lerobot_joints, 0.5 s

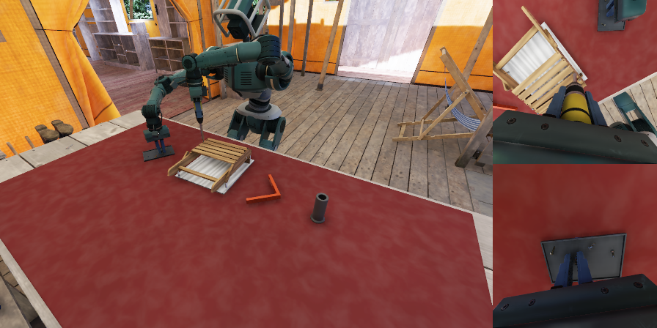R joints 72 30 -82 73 -105 84 -25, 549 -180 20, 0 0 -100, 92 -38 0, 10. L joints 117 16 -108 93 -64 80 25, 442 23 227, 0 -1 -100, -71 -71 0, 34. Torso joints 331. Base. Camera 1087 734 598, -67 -48 -57, -57 82 -2
{"right_j1.pos": 72.3, "right_j2.pos": 29.9, "right_j3.pos": -82.3, "right_j4.pos": 73.0, "right_j5.pos": -104.6, "right_j6.pos": 84.1, "right_j7.pos": -24.7, "right_grip.pos": 9, "left_j1.pos": 116.9, "left_j2.pos": 16.4, "left_j3.pos": -107.6, "left_j4.pos": 92.8, "left_j5.pos": -64.5, "left_j6.pos": 80.2, "left_j7.pos": 25.0, "left_grip.pos": 31, "t1.pos": 330.5, "forward.pos": 0.0, "left.pos": 0.0, "turn_left.pos": 0.0}

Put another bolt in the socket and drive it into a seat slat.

{"right_j1.pos": 71.6, "right_j2.pos": 29.8, "right_j3.pos": -82.5, "right_j4.pos": 72.6, "right_j5.pos": -105.0, "right_j6.pos": 83.4, "right_j7.pos": -24.8, "right_grip.pos": 9, "left_j1.pos": 116.9, "left_j2.pos": 16.5, "left_j3.pos": -107.6, "left_j4.pos": 93.4, "left_j5.pos": -64.6, "left_j6.pos": 80.0, "left_j7.pos": 25.4, "left_grip.pos": 0, "t1.pos": 330.5, "forward.pos": 0.0, "left.pos": 0.0, "turn_left.pos": 0.0}
